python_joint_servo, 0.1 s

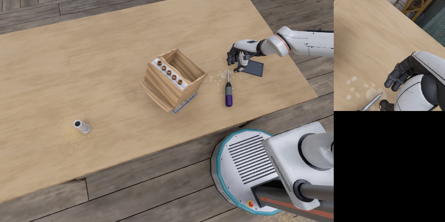R joints -20 9 118 -30 31 31, 580 180 98, -13 2 -99, 99 -2 -13, 34, tips 22 45 173, 29 98 177, 6 101 177, -17 106 173, -39 109 155. Torso joints 415. Base. Camera 198 706 838, 32 -14 -94, -32 -95 3
arm.servo_j([-0.355, 0.160, 2.052, -0.520, 0.541, 0.540])
arm.gripper.move(0.034)
arm.move_thumb(0.022, 0.045, 0.173)
arm.move_index(0.029, 0.098, 0.177)
arm.move_middle(0.006, 0.101, 0.177)
arm.move_ring(-0.017, 0.106, 0.173)
arm.move_little(-0.039, 0.109, 0.155)
torso.move(0.415)
base.move(0.000, 0.000, 0.000)

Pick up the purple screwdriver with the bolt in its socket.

arm.servo_j([-0.417, 0.153, 2.059, -0.719, 0.650, 0.880])
arm.gripper.move(0.057)
arm.move_thumb(0.021, 0.027, 0.177)
arm.move_index(0.029, 0.105, 0.178)
arm.move_middle(0.006, 0.105, 0.178)
arm.move_ring(-0.018, 0.106, 0.173)
arm.move_little(-0.039, 0.108, 0.155)
